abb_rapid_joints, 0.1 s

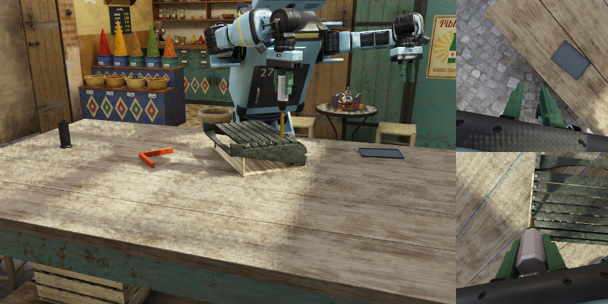R joints 125 22 -81 56 89 -103 100, 647 -209 273, 0 0 -100, -92 -40 0, 34. L joints 129 72 -87 115 88 -90 43, 486 371 255, 26 0 -96, 0 -100 0, 26. Torso joints 397. Base. Camera 1850 -703 498, -92 24 -32, 25 97 -1
T_ROB_R: MoveAbsJ [124.6,22.2,-81.3,55.6,89.0,-103.0,100.2], vmax, fine, tool0;
T_ROB_R: g_MoveTo 33.6;
T_ROB_L: MoveAbsJ [128.5,71.9,-87.0,115.2,88.3,-89.5,43.4], vmax, fine, tool0;
T_ROB_L: g_MoveTo 26.0;
Set_torso [396.8];
Set_base [0.0,0.0,0.0];

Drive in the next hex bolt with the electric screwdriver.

T_ROB_R: MoveAbsJ [124.4,22.9,-81.2,55.9,88.8,-103.0,99.7], vmax, fine, tool0;
T_ROB_R: g_MoveTo 0.0;
T_ROB_L: MoveAbsJ [128.5,72.0,-87.1,115.2,88.3,-89.5,43.3], vmax, fine, tool0;
Set_base [0.0,-0.1,0.0];
